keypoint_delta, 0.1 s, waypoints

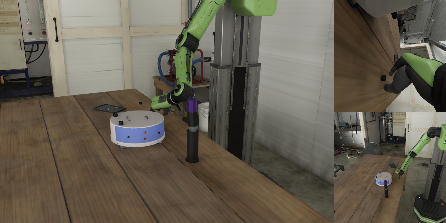R -40 480 1463, -2 70 71, -99 -10 7, 17, tips 15 25 124, 15 69 126, 6 43 74, -10 40 66. Base. Camera 508, 0 31 95, 100 1 0

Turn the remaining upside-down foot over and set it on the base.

R496506495512492506503493508t500500500i500500500m500500500
